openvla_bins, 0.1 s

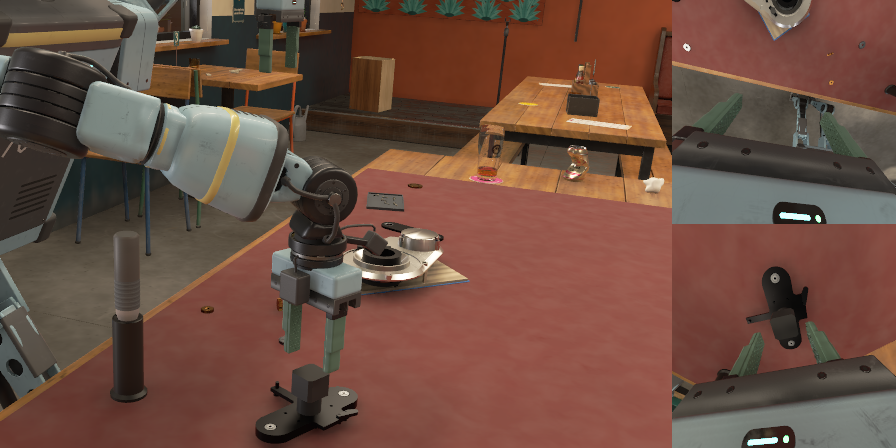R -31 159 981, -6 96 29, 71 24 -66, 60. L -102 -287 1406, -6 96 29, -31 25 -92, 110. Base. Camera 532, 6 -96 -29

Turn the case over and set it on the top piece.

128 133 130 128 128 128 138 128 128 128 128 128 128 255 128 128 128
